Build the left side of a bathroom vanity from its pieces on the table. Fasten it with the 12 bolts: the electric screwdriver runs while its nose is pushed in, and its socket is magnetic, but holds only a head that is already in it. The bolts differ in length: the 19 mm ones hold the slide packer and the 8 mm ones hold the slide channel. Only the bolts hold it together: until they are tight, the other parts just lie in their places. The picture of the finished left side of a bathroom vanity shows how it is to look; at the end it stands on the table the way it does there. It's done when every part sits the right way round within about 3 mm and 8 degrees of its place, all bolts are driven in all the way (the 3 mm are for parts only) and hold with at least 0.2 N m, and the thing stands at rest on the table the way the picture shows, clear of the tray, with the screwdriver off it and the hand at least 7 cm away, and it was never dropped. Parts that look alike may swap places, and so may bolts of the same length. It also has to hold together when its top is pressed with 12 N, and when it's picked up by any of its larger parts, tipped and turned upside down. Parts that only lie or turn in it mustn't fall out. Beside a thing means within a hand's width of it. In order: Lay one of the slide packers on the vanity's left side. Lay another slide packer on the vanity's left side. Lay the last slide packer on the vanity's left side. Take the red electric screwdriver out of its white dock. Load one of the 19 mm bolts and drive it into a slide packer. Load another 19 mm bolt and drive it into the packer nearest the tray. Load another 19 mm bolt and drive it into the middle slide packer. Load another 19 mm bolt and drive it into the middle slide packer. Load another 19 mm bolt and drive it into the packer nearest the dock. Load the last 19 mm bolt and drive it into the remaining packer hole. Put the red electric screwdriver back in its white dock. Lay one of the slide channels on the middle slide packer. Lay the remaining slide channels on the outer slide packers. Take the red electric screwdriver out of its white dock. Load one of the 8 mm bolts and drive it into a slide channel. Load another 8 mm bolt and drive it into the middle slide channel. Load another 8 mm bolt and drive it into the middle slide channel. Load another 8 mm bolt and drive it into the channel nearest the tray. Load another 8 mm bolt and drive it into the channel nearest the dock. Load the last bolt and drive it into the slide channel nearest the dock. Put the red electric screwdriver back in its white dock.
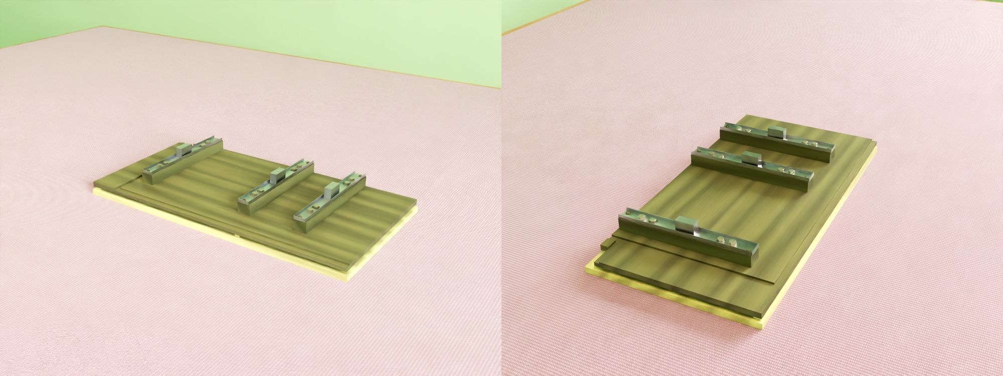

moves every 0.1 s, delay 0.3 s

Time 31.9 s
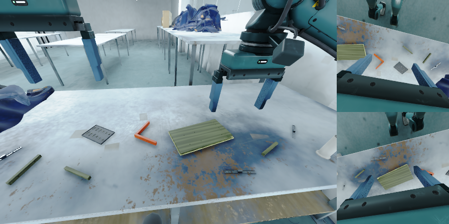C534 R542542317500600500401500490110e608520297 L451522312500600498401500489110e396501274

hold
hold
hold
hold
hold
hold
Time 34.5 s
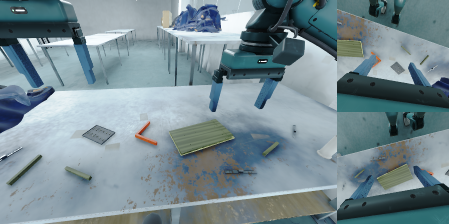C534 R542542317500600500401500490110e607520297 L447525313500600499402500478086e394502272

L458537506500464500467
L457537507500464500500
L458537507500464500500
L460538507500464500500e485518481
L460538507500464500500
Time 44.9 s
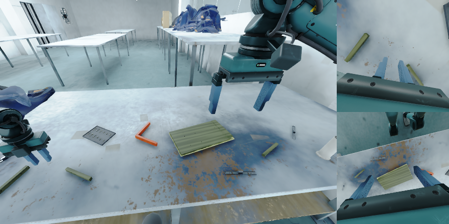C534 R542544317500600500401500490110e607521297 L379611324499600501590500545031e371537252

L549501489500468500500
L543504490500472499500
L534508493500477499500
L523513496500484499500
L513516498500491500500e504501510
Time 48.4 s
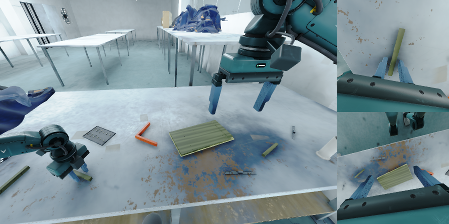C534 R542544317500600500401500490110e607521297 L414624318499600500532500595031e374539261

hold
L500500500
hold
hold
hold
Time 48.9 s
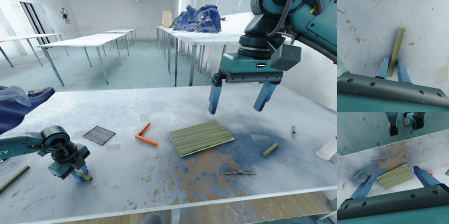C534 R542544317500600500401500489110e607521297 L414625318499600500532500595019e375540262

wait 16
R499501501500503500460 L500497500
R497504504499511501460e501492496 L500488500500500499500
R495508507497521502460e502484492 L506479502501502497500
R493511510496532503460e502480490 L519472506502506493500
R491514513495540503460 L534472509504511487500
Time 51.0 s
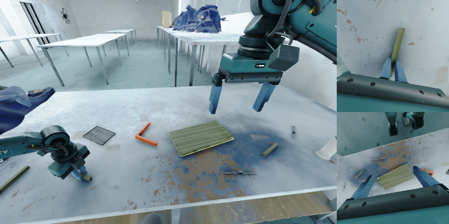C534 R542544317500600500400500493102e607521297 L414624318499600500532500595012e375539262

R491515515495544503460e497497501 L548478514506515482500
R490517516494545503460 L557485516507518479500
R489516516494545502500 L560487516507519477500
R489517515493545501500e494501506 L561486514508519476500
R489516515492544501500 L559485514508519477500
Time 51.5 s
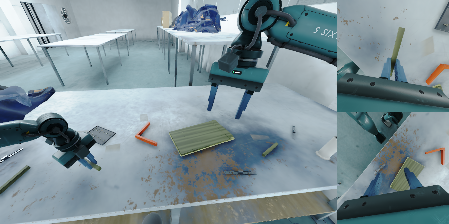C534 R538551324493600494416497555057e607515295 L430611322520598506546485588012e374537261

R489516515492545501500 L559485514508519477500
R489516515491545499500 L559486514508519477500
R489516515490544499500 L558486513507518477500e521522525
R489515516490544499500 L557485512507519477500
R490515516490545498500 L557484511508519476500
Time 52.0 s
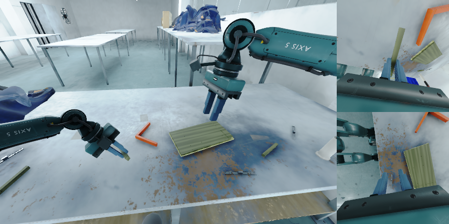C534 R532560332484598489482508598031e604517298 L461604330559580504560452564012e380543271

R490515516490545497500 L557484509508519476500
R490516515489544497500 L555484508507518477500
R490516516488544497500e489499507 L551485509507517479500
R490516517488544497500 L545488508507515482500
R490516517488545496500 L537491507505512485500
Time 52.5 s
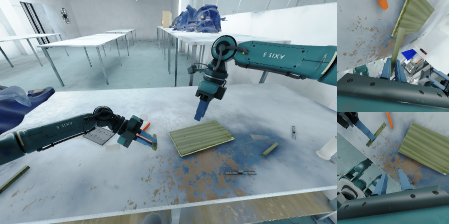C534 R527567340478596486558524578031e599518302 L490596336586550487551422536012e394557284

R490517515488544496500 L528493506504509488500
R489516514487542496500 L519495504503506492500
R490517513488538496500 L512497502502504495500
R490519510491530497500
R491519505495519498500
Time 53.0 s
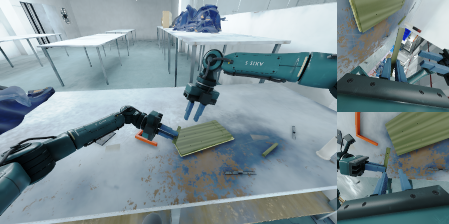C534 R522576348472595485595529507031e593518306 L510590340592526470532407518012e416568294

R494516501498509499500
R497511499
R499506499500500500500
hold
hold
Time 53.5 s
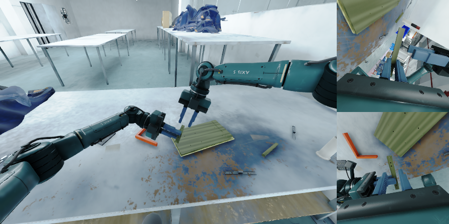C534 R518585351470594485591524467031e588521309 L512590340592524469530406516012e421569296

hold
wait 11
R498503499
R495508498e496499502
R494512497
R494512496
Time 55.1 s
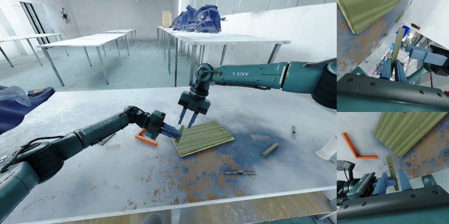C534 R518586351470594485591524467031e588522309 L512590340592524469530406516012e421569296

R495512497
R496510498
R497508499
hold
hold
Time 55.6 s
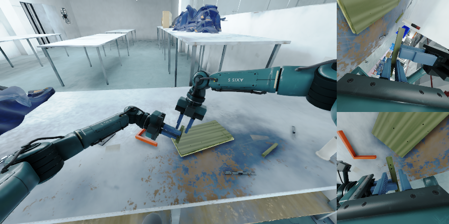C534 R515592350470594485591524467031e586523310 L512590340592524469530406516012e421569296

R500499500500500500469
hold
R500500500
hold
hold
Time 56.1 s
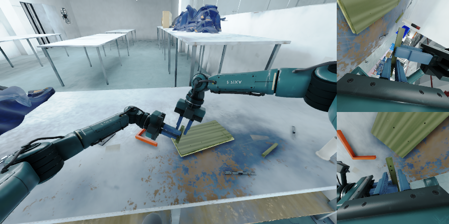C534 R514593349470594485591524467023e586524311 L512590340592524469530406516012e421569296

hold
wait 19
L501500500500500500516
hold
hold
hold
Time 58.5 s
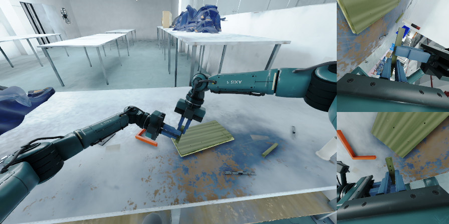C534 R514593349470594485591524467013e586524311 L512590341592524469530406516012e420569296

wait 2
L498499500
L492498503
L484497505500500500503
L471497507501500502500
R501501501 L460498506502500504500
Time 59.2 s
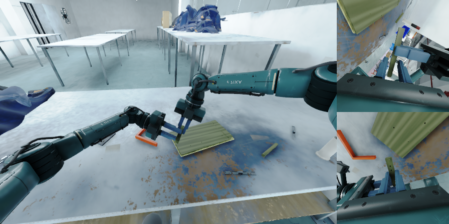C534 R514594349470594485591524467013e586524311 L512590341592524469530406516028e420569296

R504503504501497499500 L451499502503501507500
R510507509502493497500 L448502497503501509500
R517513516505487495500 L446507493504501511500
R523519522507482493500 L447510491505501513500
R529523528509478492500 L446511490505501513500
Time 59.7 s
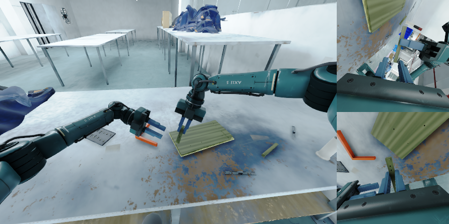C534 R515594351471594485593523470013e586524311 L493589343590532469537408513031e412565293

R531524532510476491500 L446510490505501513500
R531524531510476491500 L445510489505501513500
R528523527509477492500 L446509490505501513500
R523521522507482493500 L445510490505501513500e477484481
R517520517506486495500 L445510490505501513500
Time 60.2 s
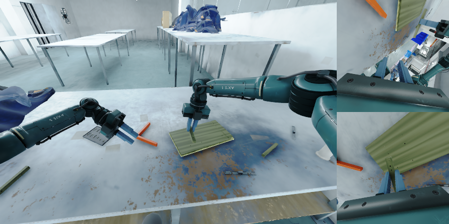C534 R529605364489599491599512508013e582529313 L465594338580553472557418505031e395559284

R511518511504491497500 L444510490505501513500
R507517506502495498500 L445510490505501513500
R503514502 L445509489505501513500
R501512500 L444508488505501514500
R500509500501500500500 L444508488505501514500
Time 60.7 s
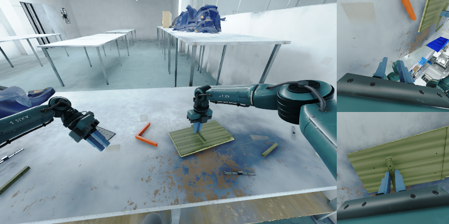C534 R538615374499600499594501534013e578535315 L436599332565573477574433497031e383552273

R500506500 L444509490505501513500
R500503500 L444509491505501513500
L443508492505501513500
L443508492505501513500
L443508492505500513500
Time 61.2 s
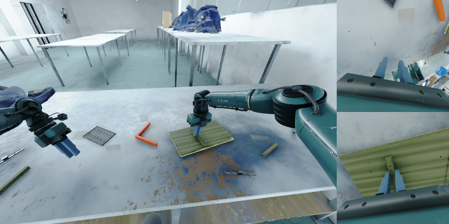C534 R539620374500600500594500535013e578538315 L407604326546588484588453491031e375548262

L444508491505500513500
L444508490505501513500
L445508491505501513500
L446507492505501513500
L451507493504500512500
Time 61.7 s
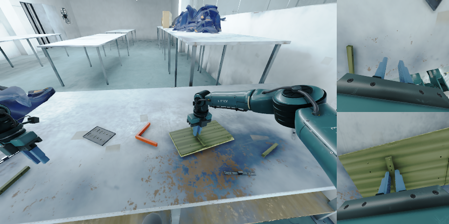C534 R539621374500600500594500535013e578539315 L377608322524597492596475487031e371546252

L458509493504500510500
L470514495503500508500
L481518496502500505500
L491517498e500500501
L497514499
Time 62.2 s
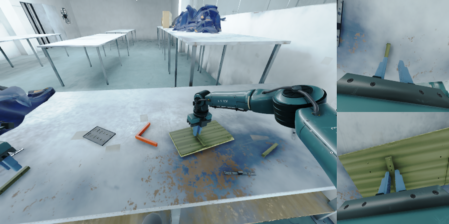C534 R539621374500600500594500535013e578539315 L352612318504600500599496485031e369546246

L500507500
hold
hold
hold
hold
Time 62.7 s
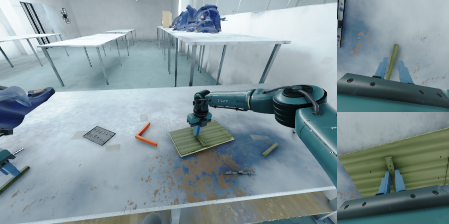C534 R539620374500600500594500535013e578538315 L349619317501600501599499485031e369546246

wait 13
R500501500 L500502500
R501502500 L500506500
R501503500 L500509500
R501503500 L500510500
R500503500 L501509500
R500503500 L501509500
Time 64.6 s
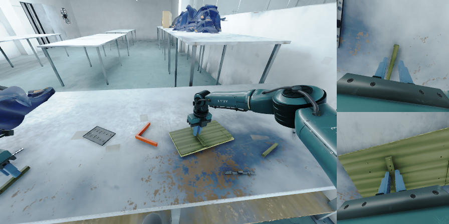C534 R539621374500600500594500535013e578539315 L349620317501600501599499485031e369547246

R500503500 L500507500
hold
hold
L500500501500500500470
hold
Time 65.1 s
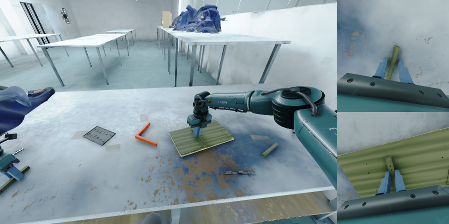C534 R539622374500600500594500535013e577540315 L349625316501600501599499485031e369548247

L500500500
hold
hold
hold
hold
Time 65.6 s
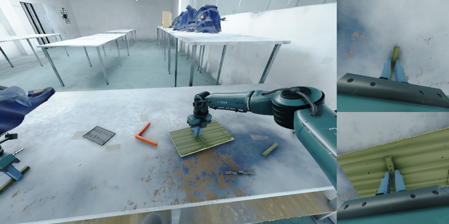C534 R539622374500600500594500535013e577540315 L349625317501600501599499485012e370548247

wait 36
R500501500500500500515
R500501500500500500511 L501496500
L501488500500501500500
L508479501501507500500
L519473502502515500500
R499495500 L531474505504525500500
R499487500500500500506 L542481508505534500500
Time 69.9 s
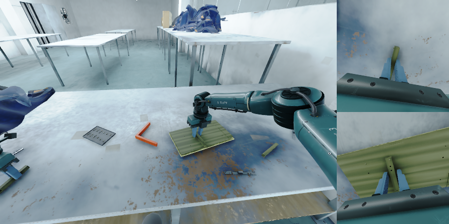C534 R539622374500600500594500535024e577540315 L349623316501600501599499484012e369548246

R493478497501500503500 L548487509506539500500
R485471492503500508500 L549490509506541500500
R473470486506500514500e524480490 L549491509507540500500
R461473481508501520500 L550492509507540500500
R454478477508502524500 L549491509508540501500e501497504
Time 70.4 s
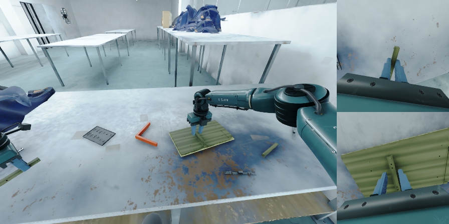C534 R538618373499600501594501535030e579537315 L366612320502600508580503440012e368545241

R452479476507502526500 L549490509508540501500
R452478475507503526500 L549491508509539502500
R454480476506504526500 L548493508510539502500
R453479477506504527500 L549493509511539502500
R454480477506504527500 L548493508511539503500
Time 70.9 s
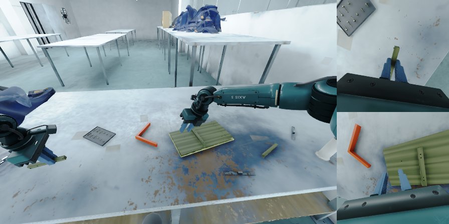C534 R518605364464592514589529535030e592531309 L392608325510598518520515403012e368545242

R457481478505504524500 L545493508511536503500e504500515
R464484480504504521500 L538493507510530503500
R467486481503502519500e501522501 L534493507510527502500
R468487481502502518500 L538493507511529503500
R469488483503503518500 L545493506513533504500
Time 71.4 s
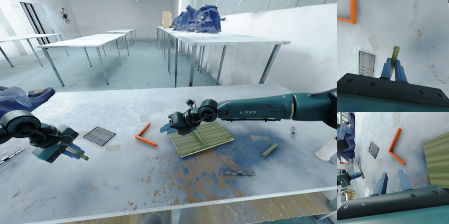C534 R494594351429565526570562534030e598534306 L417604329520594526453533418012e370546248

R472491488503503515500 L549491506515535504500
R475496495502502510500 L550490507516536504500
R479499500501501506500 L548490507516534504500e510500523
R484503503e487512505 L545491506516531504500
R492503503 L537492505514526503500
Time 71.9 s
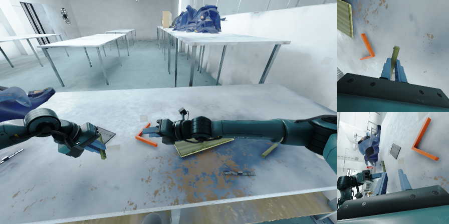C534 R478588342414539532549580535030e597556305 L438600332531589532416542464012e372547257

R497499501501500500500 L530494503512522502500
L521497502508516502500
R500500500 L514497502506510501500
L508498502503505501500
L503499500501502500500
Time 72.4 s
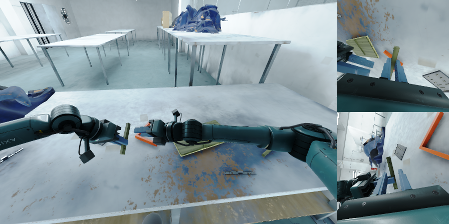C534 R471587342412534533545582535030e592561306 L460594335543583536410538522012e378546267

hold
hold
hold
hold
hold
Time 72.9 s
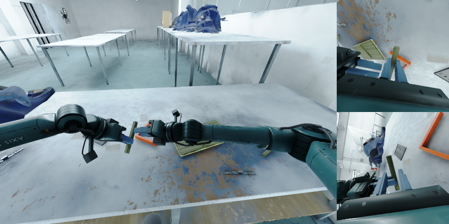C534 R471587342412534533545582536030e592562306 L464593336546581536412535533012e379546269

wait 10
R497501501
R492502502
R488504503500500499500
R487505504
R489504503
R491504503
R494503503
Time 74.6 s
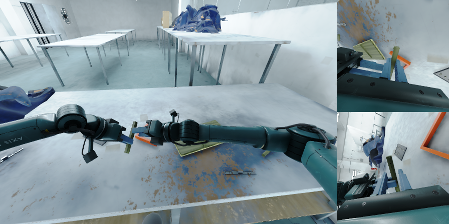C534 R468588343412534533546582536030e589563307 L464593335546581536412535533012e379547269

hold
hold
R500499500500500500470
hold
hold
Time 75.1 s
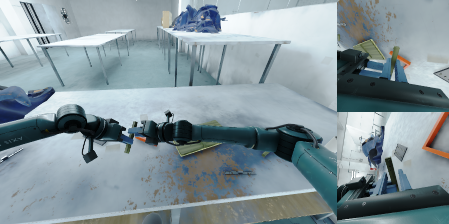C534 R464590345412535533546581536030e585564309 L464593335546581535412535533012e379547269

hold
hold
hold
hold
hold
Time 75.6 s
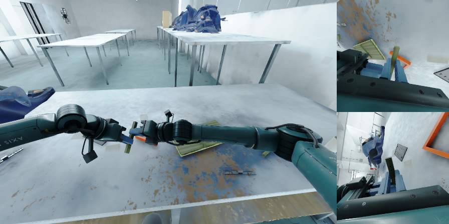C534 R464589345412535533546581536013e585564309 L464594335546581535412535533012e379547269

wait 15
L500500500500500500516
hold
hold
hold
hold
hold
L499499500
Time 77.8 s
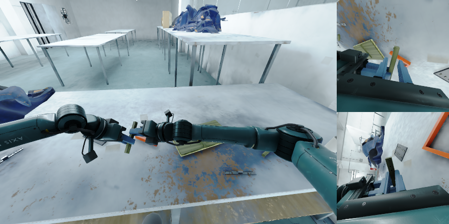C534 R464589345412535533546581536013e585564309 L464594336546581535412535533028e379547269

L496494498
L492488495500500501505
L484484490498498502500
R501500500 L475483485495496504500
R507502503501502497500 L464489481490492508497
R516505507502504493500e508492499 L455496479486489512500
R530507514504506488500 L452502479483487515500
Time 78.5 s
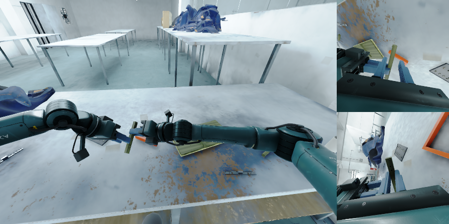C534 R464589345412535533546581536013e585564309 L459588333544583535411534531033e377545266

R541509520506508484500 L452506480482487516500
R549511523507510481500e521479495 L456508482483488515500
R553511525507510479500 L461508484485489513500
R555513526504509478500 L467506487488490511500
R556516525501508477500e512475497 L474505489490492509500
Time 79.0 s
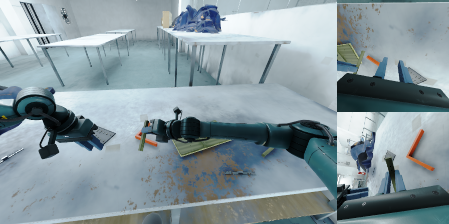C534 R478593351424547544564569535013e591560308 L436588322518597517402517505030e373540259

R556515524499507476500 L482503492493495507500
R556513523499507476500 L489502495495497504500
R556512522495505476500 L494501498498498502500
R557511521491503477500e502479500
R557510521488501479500
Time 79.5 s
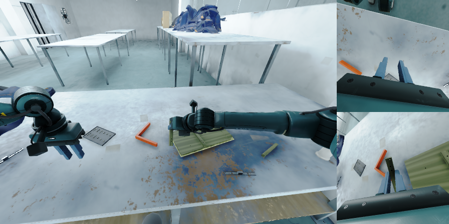C534 R507600364456570556590535527013e599548306 L422591316501600501401501490030e373539258

R557511520487500480500
R556513519484498482500
R555512518482497485500
R554511518480495489500
R551511516479493493500
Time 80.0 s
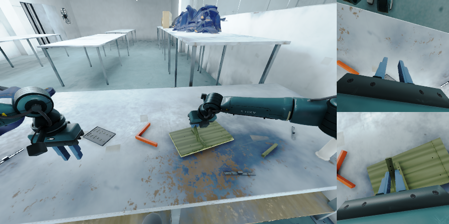C534 R537606375489590543598502521013e600540305 L421591316500600499401500488030e373539258

R544511514481493497500
R536511511485494499500
R526513507489496499500
R517516505493497499500
R508515503
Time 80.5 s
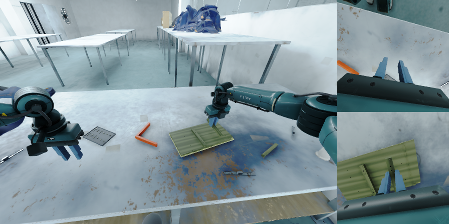C534 R562612384499600509595498532013e592542310 L421591316500600500401500489030e373539258

R503514501
R501510501500500500500
R501507500
R500503500
hold
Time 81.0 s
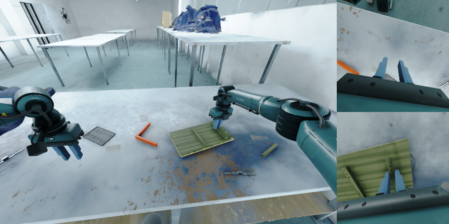C534 R568620385500600500594500535013e583548313 L421591316500600500401500489030e373539258

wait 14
R500501500
R501502501
R501503501
R500503500
R500503500
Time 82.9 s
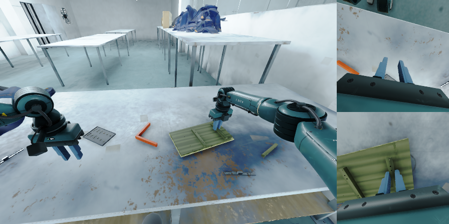C534 R569621385500600500594500535013e582549313 L421591316500600500401500489030e373539258

R500503500
R500503500
R500502500
L500500500
hold
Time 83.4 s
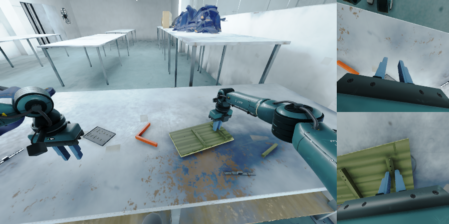C534 R569623386500600500594500535013e581550314 L421591316500600500401500489030e373539258

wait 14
R500502500500500500514
R500502500500500500511
hold
hold
hold
hold
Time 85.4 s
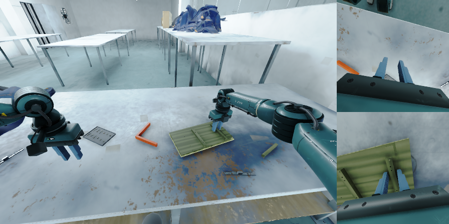C534 R569623386500600500594500535024e581550313 L421591316500600499401500489030e373539258

R500497500
R500489500
R502482498500505500506
R507476495500516500500
R512476492500527500500
R515483489500535500500
R516491487499539500500
